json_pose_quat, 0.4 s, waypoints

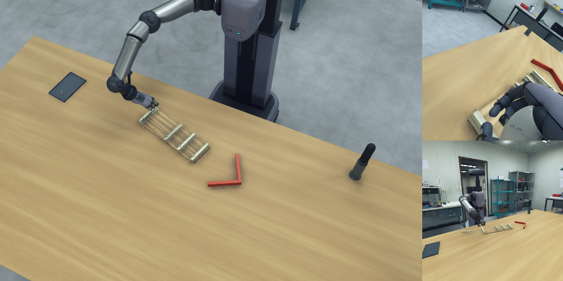R 532 -198 49, -29 -2 -96, -7 100 0, 4, tips 15 28 90, 15 51 91, 5 37 62, -9 34 55. Base. Camera 1415 549 1552, -47 -24 -85, -45 89 -1
{"arm": {"position": [0.532, -0.198, 0.049], "rotation": [0.145, 0.036, -0.989, 0.003], "gripper": 0.004, "thumb": [0.015, 0.028, 0.090], "index": [0.015, 0.051, 0.091], "middle": [0.005, 0.037, 0.062], "ring": [-0.009, 0.034, 0.055]}, "base": [0.000, 0.000, 0.000]}

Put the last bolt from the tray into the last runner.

{"arm": {"position": [0.531, -0.198, 0.049], "rotation": [0.145, 0.036, -0.989, 0.002], "index": [0.015, 0.051, 0.092]}, "base": [0.031, -0.119, 0.002]}
